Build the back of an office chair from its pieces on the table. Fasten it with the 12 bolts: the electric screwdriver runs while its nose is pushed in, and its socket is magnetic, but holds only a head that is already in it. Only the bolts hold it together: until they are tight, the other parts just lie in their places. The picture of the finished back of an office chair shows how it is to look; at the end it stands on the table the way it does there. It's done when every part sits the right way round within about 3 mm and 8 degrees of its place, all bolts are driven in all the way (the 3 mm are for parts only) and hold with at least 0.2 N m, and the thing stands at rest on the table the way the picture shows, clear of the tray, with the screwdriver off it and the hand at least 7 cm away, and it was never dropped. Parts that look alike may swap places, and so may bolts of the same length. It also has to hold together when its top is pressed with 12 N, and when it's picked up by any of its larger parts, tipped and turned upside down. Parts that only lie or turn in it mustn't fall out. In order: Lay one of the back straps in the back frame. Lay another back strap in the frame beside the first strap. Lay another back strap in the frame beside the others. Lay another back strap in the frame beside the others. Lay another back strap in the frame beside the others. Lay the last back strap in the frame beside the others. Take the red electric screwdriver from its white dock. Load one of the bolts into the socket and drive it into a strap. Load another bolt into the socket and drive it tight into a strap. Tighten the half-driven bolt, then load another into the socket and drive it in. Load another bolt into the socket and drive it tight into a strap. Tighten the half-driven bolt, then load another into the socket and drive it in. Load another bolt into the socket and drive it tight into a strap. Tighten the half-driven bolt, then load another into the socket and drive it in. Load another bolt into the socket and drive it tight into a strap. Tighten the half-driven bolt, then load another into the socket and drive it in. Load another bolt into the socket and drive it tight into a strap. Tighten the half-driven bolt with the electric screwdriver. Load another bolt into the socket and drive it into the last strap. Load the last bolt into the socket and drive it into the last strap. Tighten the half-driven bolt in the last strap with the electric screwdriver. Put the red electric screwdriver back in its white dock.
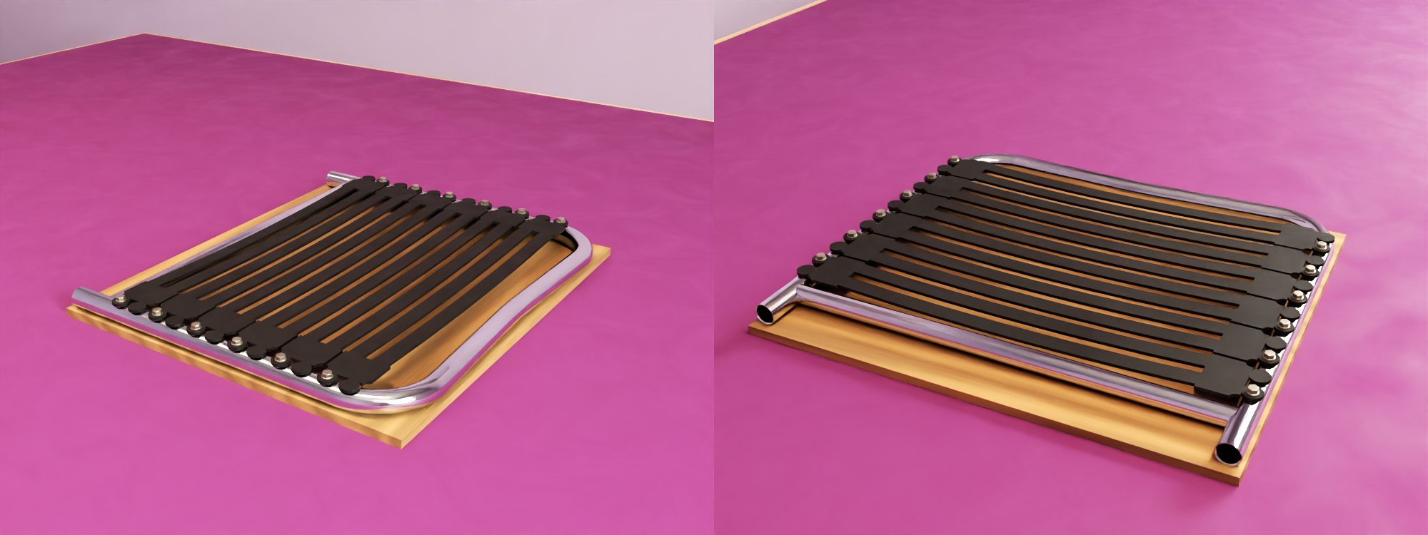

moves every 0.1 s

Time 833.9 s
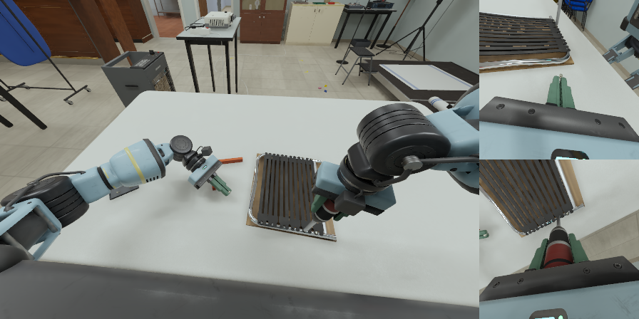C550 R549590286498600497591500459037e622520264 L492622315572548450443500418002e400581288 E505550

R500494500
R500495500
R500495500
R500495500
hold
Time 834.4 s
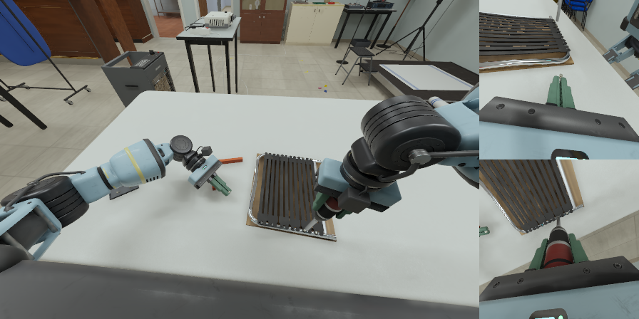C550 R549587286498600497592501461037e623519263 L492622315572548450443500418002e400581288 E505550

hold
hold
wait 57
R500501500500502500500
R499503500500503500500
R499504500500503500500
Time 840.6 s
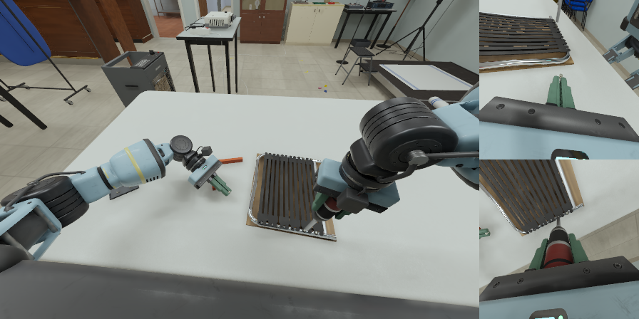C550 R549588286498600496591500459037e622520264 L492622315572548450443500418002e400581288 E505550

R500503500
R500502500
R500502499
R500502499
R500501500
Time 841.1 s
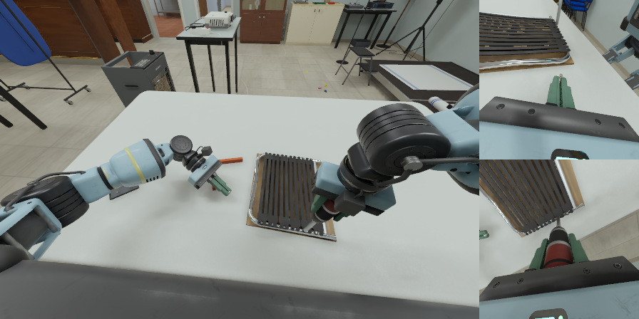C550 R549590285498600496591500458037e622521264 L492622315572548450443500418002e400581288 E505550

hold
hold
R500500500
hold
R500500500
R500500500
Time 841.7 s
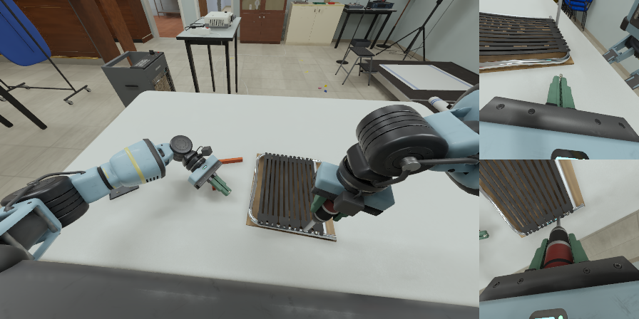C550 R549591286498600497591501458037e622521264 L492622315572548450443500418002e400581288 E505550

hold
hold
hold
R500499500
hold
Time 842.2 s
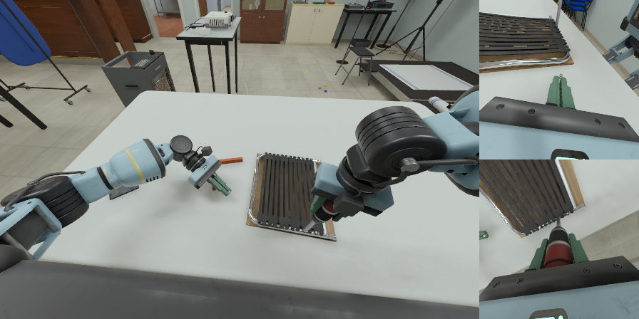C550 R549591286498600496591501458037e622521264 L492622315572548450443500418002e400581288 E505550

hold
hold
hold
hold
hold
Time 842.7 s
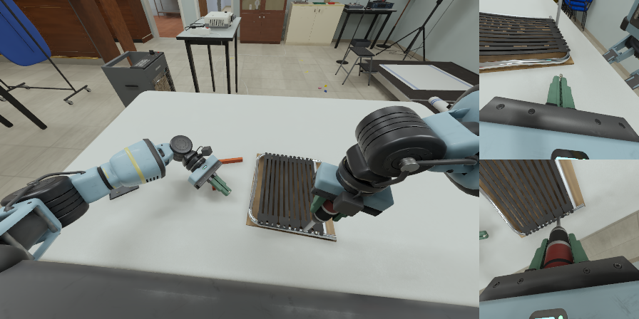C550 R549591286498600496591501458037e622521264 L492622315572548450443500418002e400581288 E505550

hold
hold
R500500500
hold
hold
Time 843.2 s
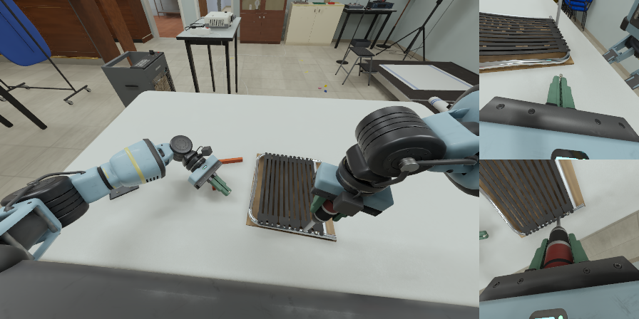C550 R549591286498600496591501458037e622521264 L492622315572548450443500418002e400581288 E505550

hold
hold
hold
hold
hold
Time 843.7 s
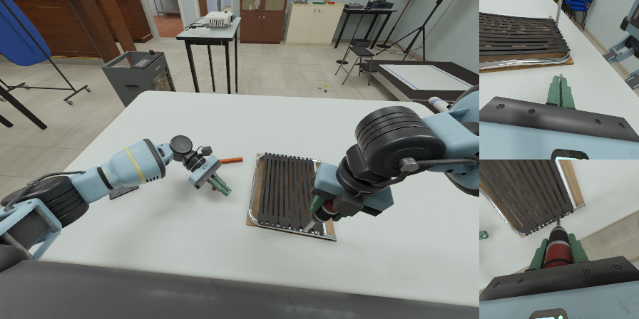C550 R549591286498600496591501458037e622521264 L492622315572548450443500418002e400581288 E505550

hold
hold
R500498500
R500496500
hold
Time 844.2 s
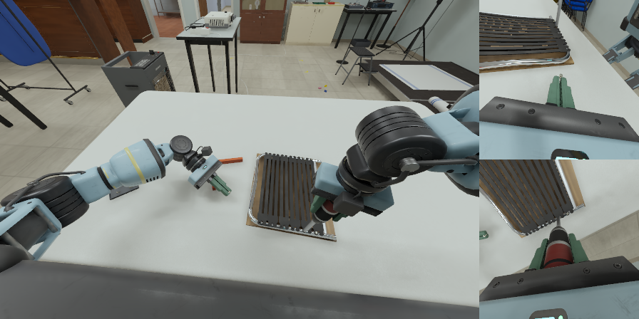C550 R549591285498600496591501458037e622521264 L492622315572548450443499418002e400581288 E505550

R500496500
hold
hold
hold
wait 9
R500497500500498500500
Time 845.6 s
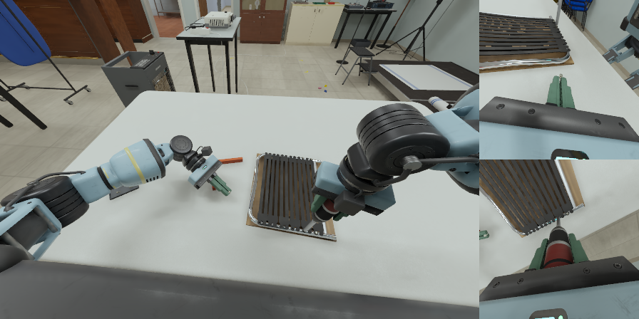C550 R549590286498600496591500458037e622521264 L492622315572548450443500418002e400581288 E505550

R500493500500496500500
R500492500
R500494499
R500495500
R500495500
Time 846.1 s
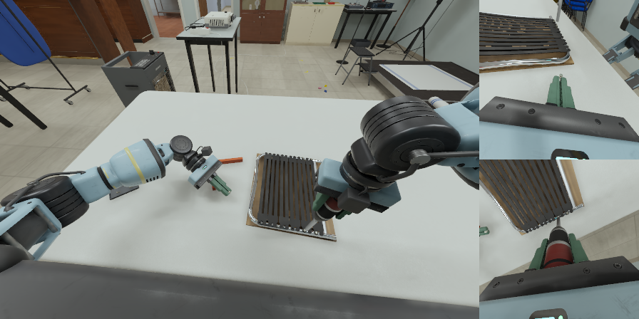C550 R549587286498600496592501461037e623520264 L492622315572548450443500418002e400581288 E505550

hold
hold
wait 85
R500501500500502500500
R500504500500503500500
R500504500500502500500
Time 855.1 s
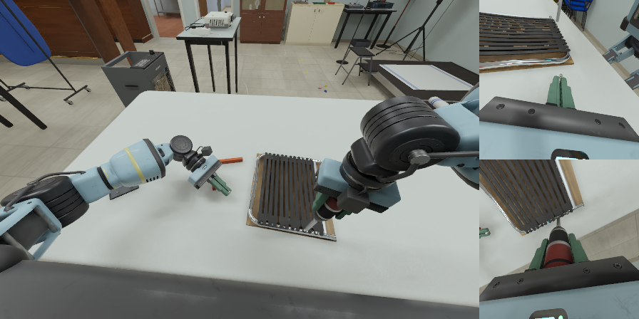C550 R549588285498600496591500459037e623520264 L492622315572548450443500418002e400581288 E505550

R500503500
R499502500
R499502500
R500502500
hold
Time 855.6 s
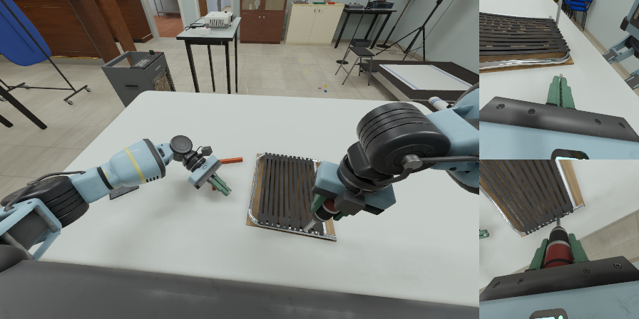C550 R549590286498600496591500459037e623521264 L492622315572548450443500418002e400581288 E505550

R500500499
hold
R500500500
hold
R500500500
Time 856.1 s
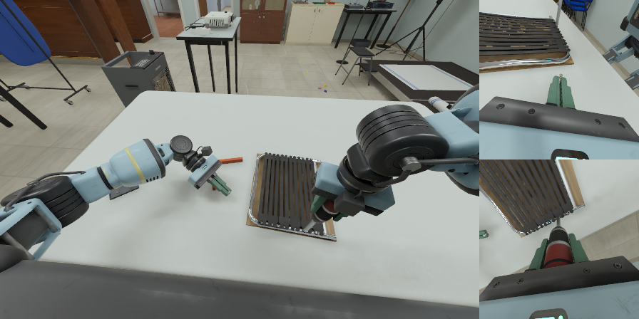C550 R549590285498600496591501459037e623521264 L492622315572548450443500418002e400581288 E505550

R500500500
R500500500
R500500500
hold
hold
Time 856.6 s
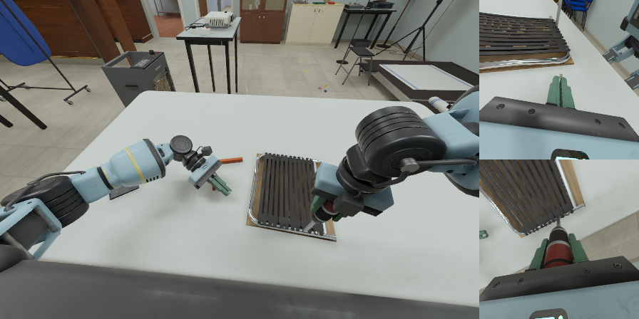C550 R549591286498600497591501459037e623522264 L492622315572548450443500418002e400581288 E505550

hold
hold
hold
hold
hold
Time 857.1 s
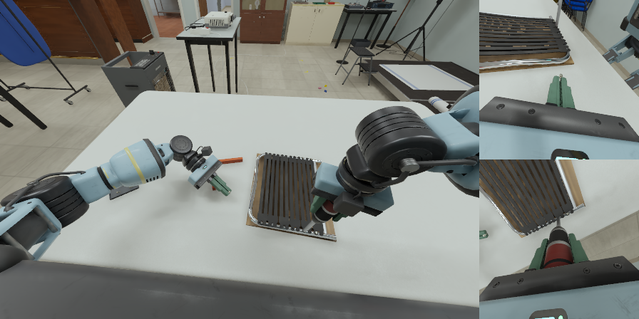C550 R549591285498600497591501459037e623522264 L492622315572548450443500418002e400581288 E505550

hold
R500500500
hold
hold
hold
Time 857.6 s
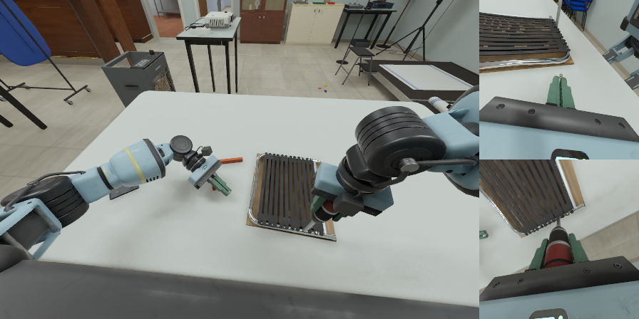C550 R549591286498600497591501459037e623522264 L492622315572548450443500418002e400581288 E505550

hold
hold
hold
hold
hold
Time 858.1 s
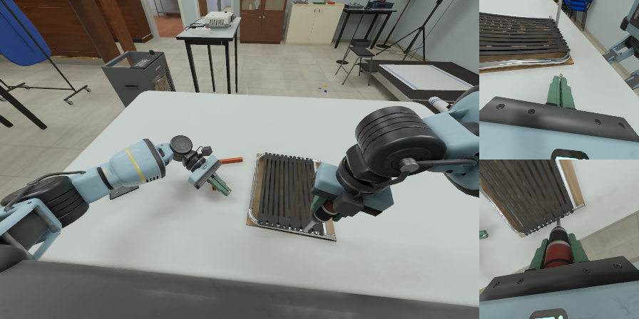C550 R549591286498600497591501459037e623522264 L492622315572548450443500418002e400581288 E505550

hold
hold
hold
R500499500
R500496500
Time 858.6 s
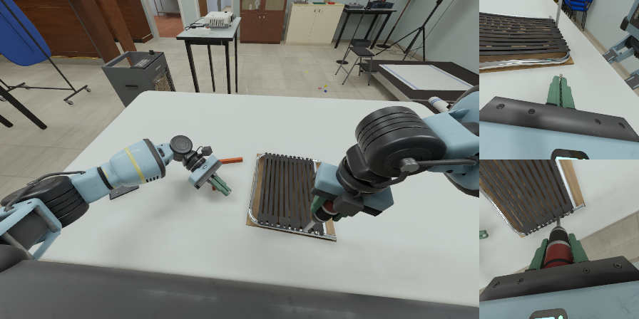C550 R549591286498600497591501459037e623522264 L492622315572548450443500418002e400581288 E505550

Re500495498
R500496500
hold
L500499500
hold
hold
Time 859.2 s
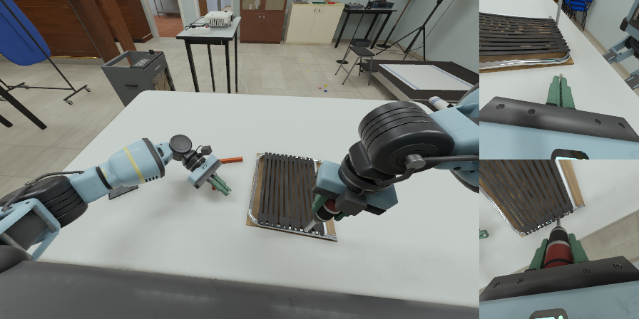C550 R549589285498600496591501459037e622520264 L492621315572548450443500418002e399580287 E505550

hold
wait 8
R500497500
R500495500500498500500
R500493500500497500500
R500493500
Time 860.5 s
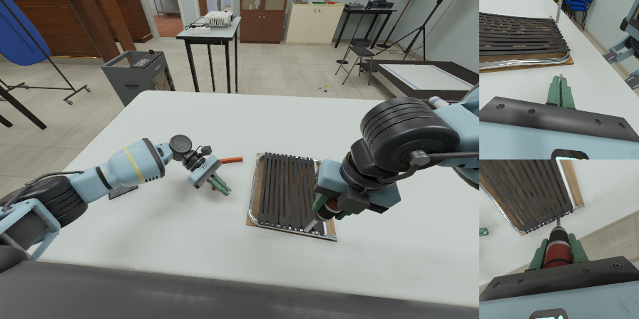C550 R549587285498600496592500461037e622519263 L492621315572548450443500418002e399580287 E505550

R500494500
R500495500
R500496500
R500497500
hold
hold
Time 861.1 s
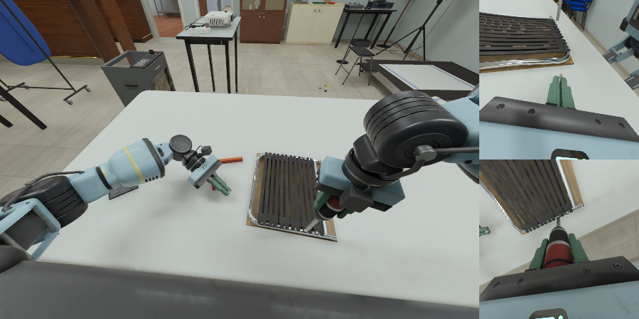C550 R549586285498600496592500461037e622518263 L492621315572548450443500418002e400580287 E505550

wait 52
R500500500
R500503500500502500500
R500504500500503500500
R500504499
R500503499
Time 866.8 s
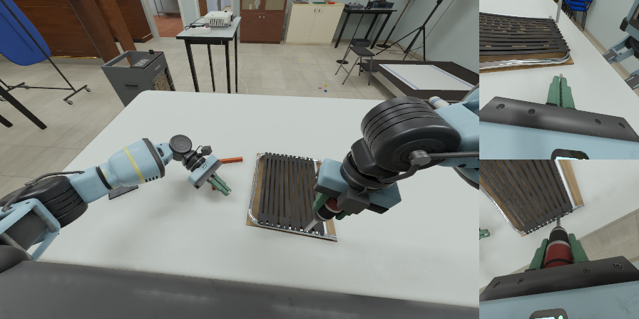C550 R549588285498600496591500459037e622519263 L492621315572548450443500418002e399580287 E505550

R500502500
R500502500
R499502500
hold
R500499500
R500499500
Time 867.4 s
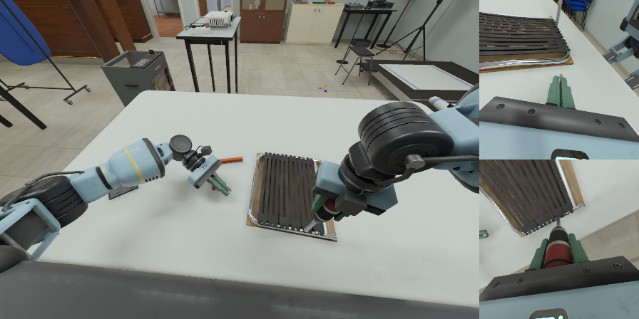C550 R549589285498600496591500459037e622520264 L492621315572548450443500418002e400580287 E505550

R500500500
hold
R500500500
R500500500
hold
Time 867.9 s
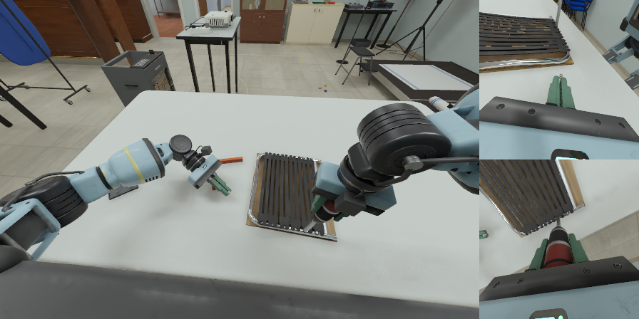C550 R549590285498600496591501459037e622520264 L492621315572548450443500418002e399580287 E505550

hold
R500499500
hold
hold
hold
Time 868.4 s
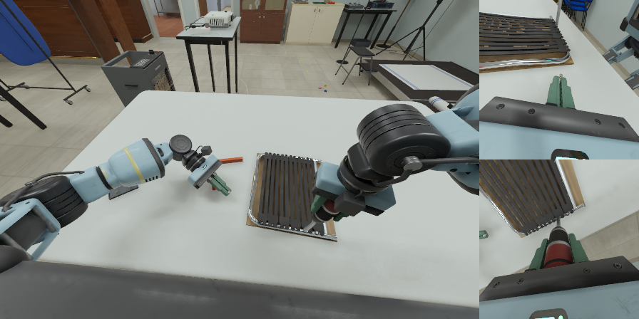C550 R549590285498600496591501459037e622520264 L492621315572548450443500418002e399580287 E505550

hold
hold
hold
hold
hold
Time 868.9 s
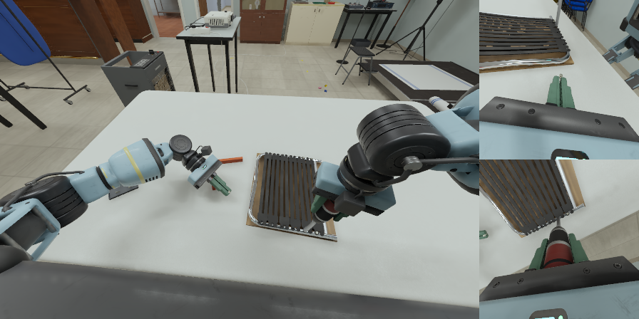C550 R549590285498600496591501459037e622520264 L492621315572548450443500418002e399580287 E505550

hold
R500500499
hold
hold
hold
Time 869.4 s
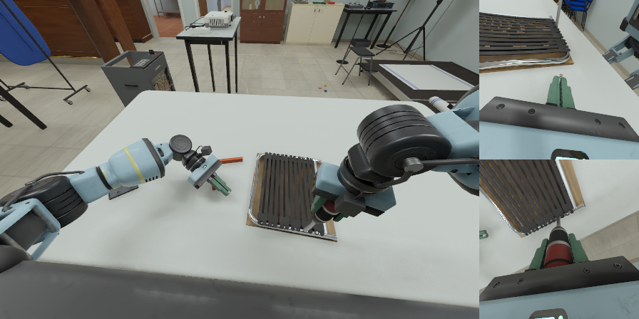C550 R549590285498600497591501459037e622520264 L492621315572548450443500418002e400580287 E505550

hold
hold
R500500500
hold
hold
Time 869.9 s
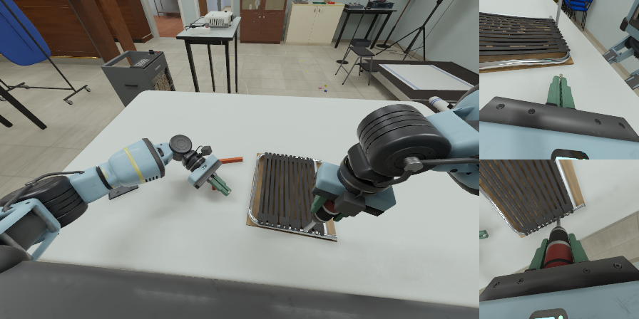C550 R549590285498600497591501459037e622520264 L492621315572548450443500418002e400580287 E505550

hold
R500498500
R500496500
hold
R500496500
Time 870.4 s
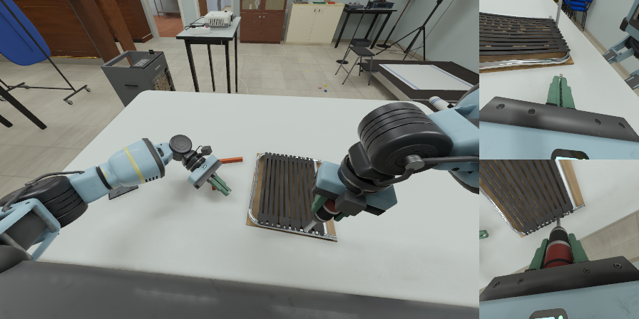C550 R549589285498600496591500459037e622520264 L492621315572548450443500418002e399580287 E505550

hold
hold
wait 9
R500496500500499500500
R500493500500497500500
R500492500
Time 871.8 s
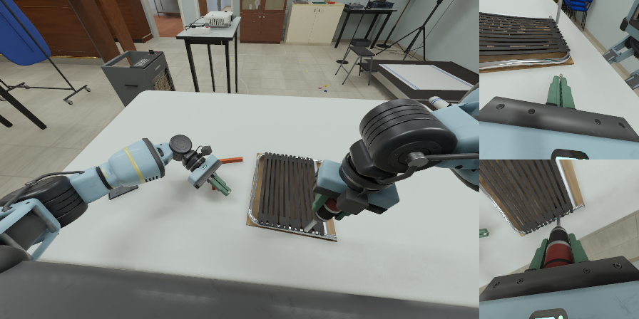C550 R549588285498600496592500460037e622520264 L492621315572548450443500418002e399580287 E505550

R500494500
R500495500
R500495500
hold
hold
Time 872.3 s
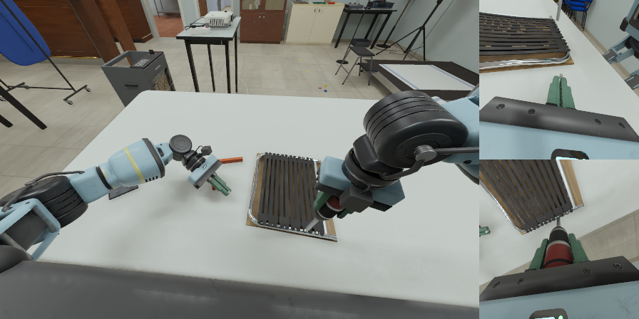C550 R549586285498600496592500461037e623519263 L492621315572548450443500418002e399580287 E505550

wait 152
R500500500
R500502500e500498500
R500504500
R500504499
R500505499
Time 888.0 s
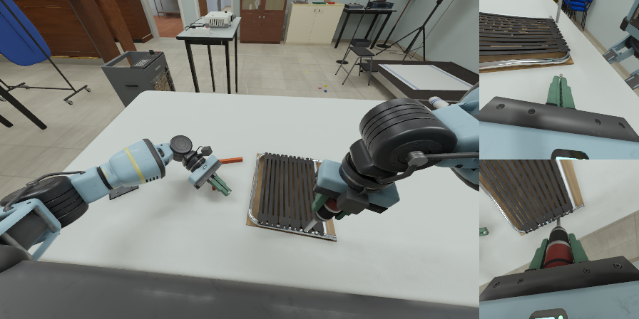C550 R549589285498600496592500461037e622519264 L492621315572548450443500418002e400581288 E505550

R500504500
R500504500
R500503500
R500502500
R500502500
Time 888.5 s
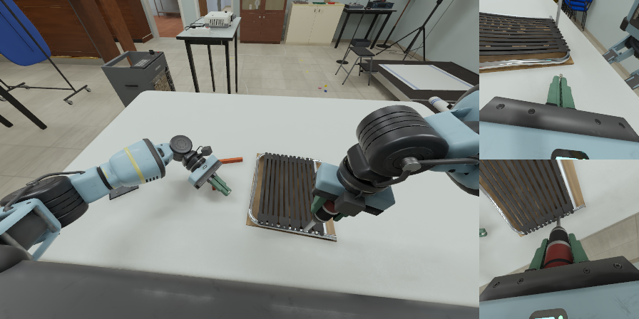C550 R549591285498600496592501461037e623521264 L492621315572548450443500418002e400581288 E505550

R500502500
hold
R500502500
R500502500
R500503500
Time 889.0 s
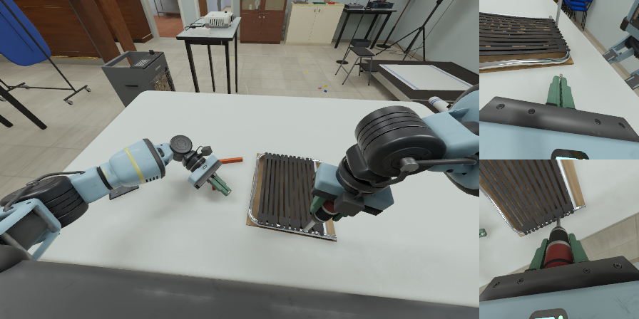C550 R549591286498600496592500461037e622521264 L492621315572548450443500418002e400581288 E505550

hold
R500503500
R500504500
hold
hold
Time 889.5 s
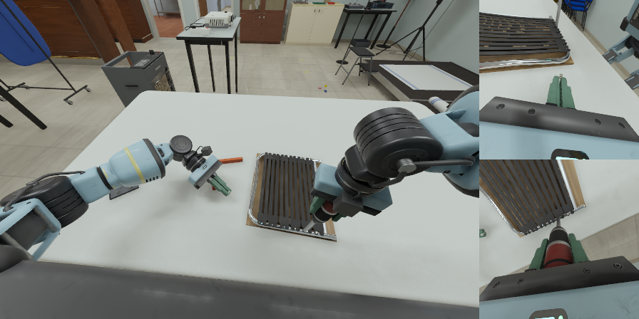C550 R549592286498600496592500461037e622521265 L492621315572548450443500418002e400581288 E505550

hold
hold
hold
hold
hold
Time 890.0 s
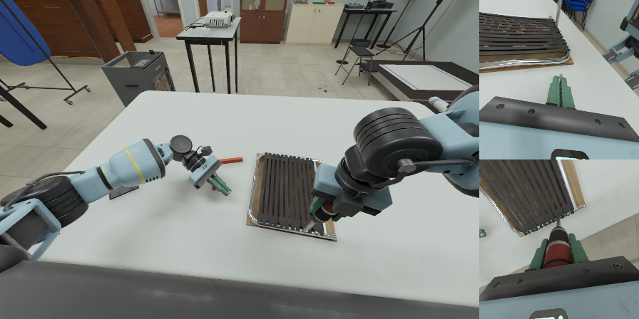C550 R549592286498600496592500461037e622521265 L492621315572548450443500418002e400581288 E505550

hold
hold
hold
hold
R500503500
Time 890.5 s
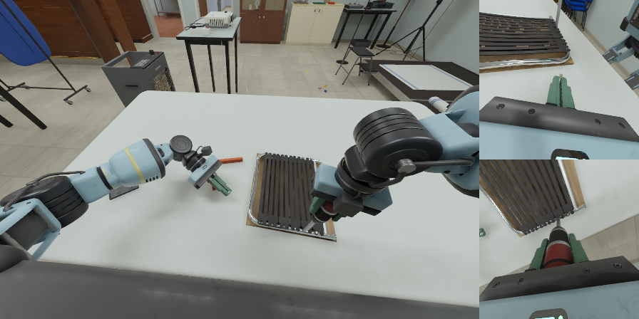C550 R549592286498600496592500462037e622521265 L492621315572548450443500418002e400581288 E505550

hold
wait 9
R501501499
R501499499
R501499499
R500500500
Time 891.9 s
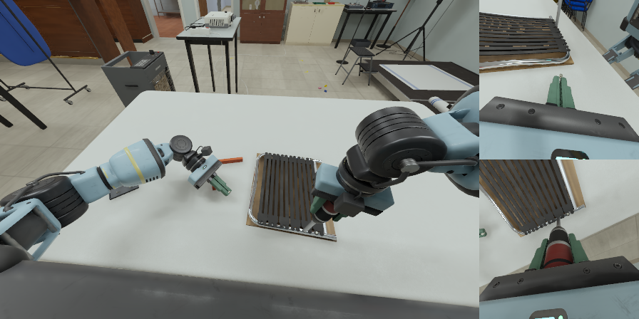C550 R549591285498600497592501461037e623521264 L492621315572548450443500418002e400581288 E505550

hold
hold
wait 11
R500500500500498500500
R501499500500496500500
R500498500
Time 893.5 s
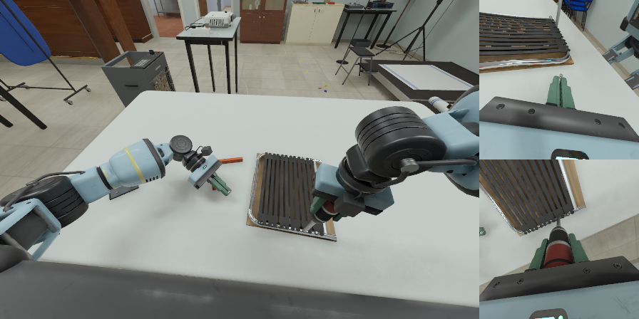C550 R549591285498600496593501464037e623521264 L492621315572548450443500418002e400581288 E505550

R500496500
R500494500
R500494500
hold
R500498500
hold
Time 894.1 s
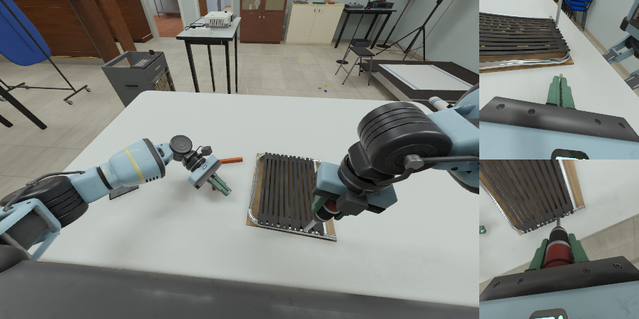C550 R549590285498600496593501464037e623521264 L492621315572548450443500418002e400581288 E505550

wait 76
R499498500
R495490502500499500500
R488482506
R474482513500496500500e476485518
R461487520500492500500
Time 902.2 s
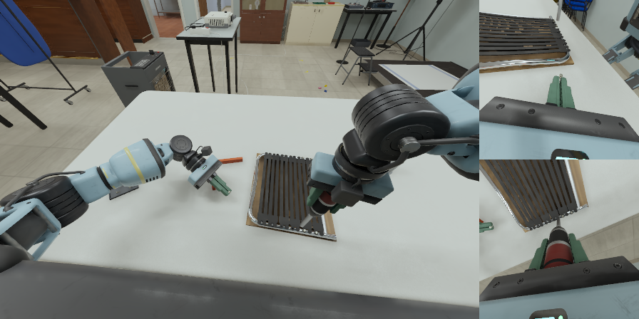C550 R543584288498600496594501467037e617517268 L492621315572548450443500418002e400581288 E505550

R453491524500488500500
R452493524500487500500
R452494523501486500500e452496527
R452494523501485500500
R451493524501485501500
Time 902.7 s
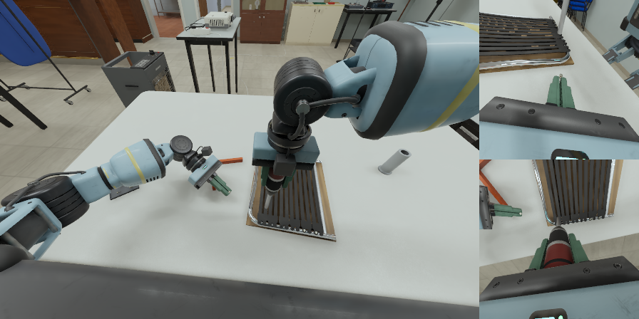C550 R518581301500600496600500491037e592515284 L492622315572548450443500418002e400581288 E505550

R451493524500486501500
R454493523500488500500
R457494521501490500500
R468498516501493501500
R479502511501496501500
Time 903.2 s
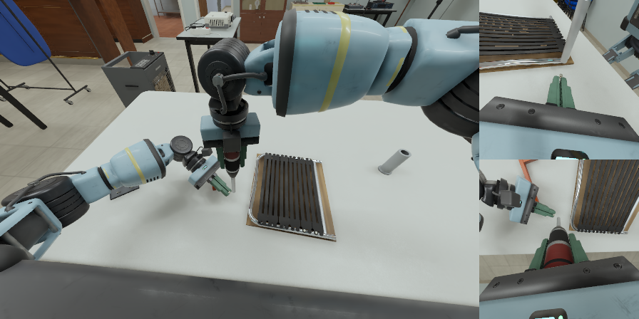C550 R495579313500600496599500512037e568518291 L492622315572548450443500418002e400581288 E505550

R491502506
hold
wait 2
R500499500
hold
hold
